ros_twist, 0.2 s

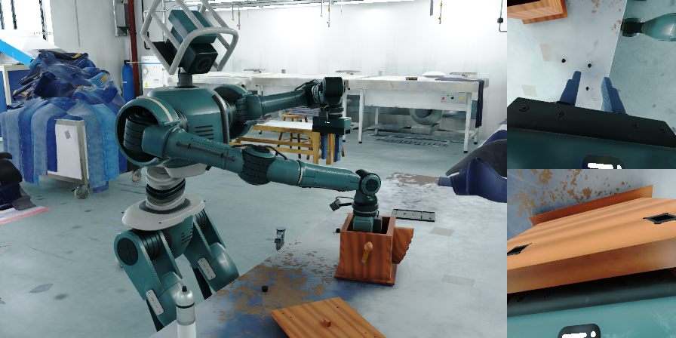R 564 40 44, 0 0 -100, -19 98 0, 40. L 400 220 272, 0 -1 -100, -98 18 0, 35. Base. Camera 954 -1282 623, -47 85 -24, 88 48 -2

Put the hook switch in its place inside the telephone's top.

right_twist: {linear: {x: -0.007, y: 0.000, z: 0.000}, angular: {x: 0.00, y: 0.00, z: 0.00}}
right_gripper: {position: 0.046}
left_twist: {linear: {x: 0.000, y: 0.000, z: 0.000}, angular: {x: 0.00, y: 0.00, z: 0.00}}
left_gripper: {position: 0.035}
cmd_vel: {linear: {x: 0.000, y: 0.000}, angular: {z: 0.00}}
